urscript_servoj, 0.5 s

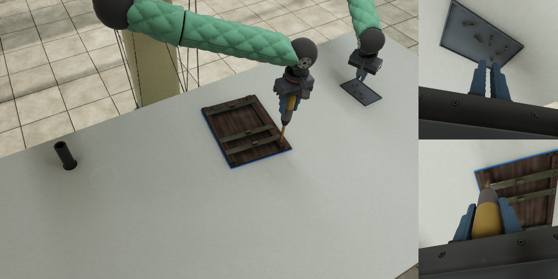R joints 82 9 -103 72 -94 74 -107, 852 132 196, 0 0 -100, -14 -99 0, 35. L joints 55 59 -78 83 61 -83 138, 760 587 79, -10 29 -95, -94 -34 0, 9. Torso joints 846. Base. Camera 1433 -460 966, -58 30 -76, 47 88 -1
servoj([1.4274, 0.1571, -1.7904, 1.2645, -1.6409, 1.2910, -1.8701]) # right
rq_move(174) # right
servoj([0.9659, 1.0262, -1.3573, 1.4444, 1.0673, -1.4457, 2.4034]) # left
rq_move(235) # left
set_torso([0.846])
set_base([0.000, 0.000, 0.0000])

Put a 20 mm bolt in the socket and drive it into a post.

servoj([1.4202, 0.1531, -1.7943, 1.2559, -1.6449, 1.2866, -1.8730]) # right
rq_move(198) # right
servoj([0.9661, 1.0244, -1.3575, 1.4412, 1.0674, -1.4454, 2.4018]) # left
set_base([0.000, 0.000, 0.0003])
